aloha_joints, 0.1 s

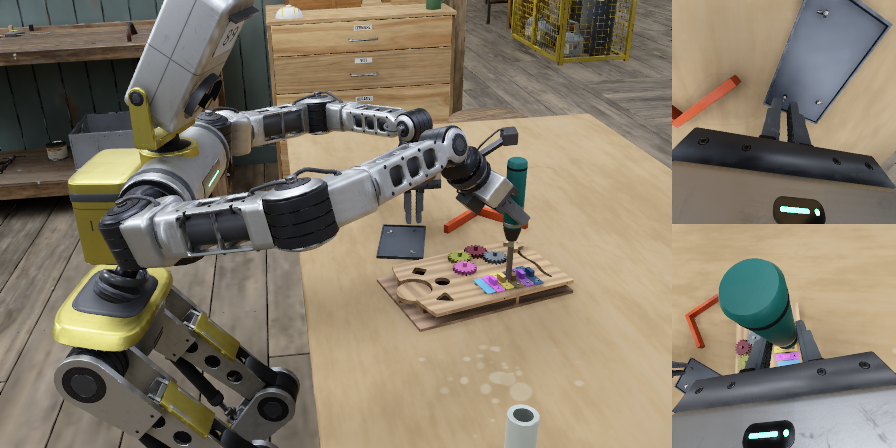R joints 107 24 -99 77 -94 50 -151, 640 -36 176, 62 36 -70, 50 -87 0, 33. L joints 84 50 -79 95 -93 97 -38, 476 247 36, 1 0 -100, -99 -12 -1, 11. Torso joints 237. Base. Camera 447 -1137 691, -9 90 -43, 100 8 -4
[1.464, 0.866, -1.376, 1.657, -1.629, 1.687, -0.669, 0.10, 1.871, 0.413, -1.734, 1.336, -1.647, 0.876, -2.632, 0.30, 0.237, 0.000, 0.000, 0.000]

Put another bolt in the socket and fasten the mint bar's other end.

[1.455, 0.867, -1.378, 1.657, -1.634, 1.677, -0.670, 0.10, 1.870, 0.413, -1.734, 1.336, -1.650, 0.874, -2.632, 0.01, 0.237, 0.000, 0.000, 0.000]
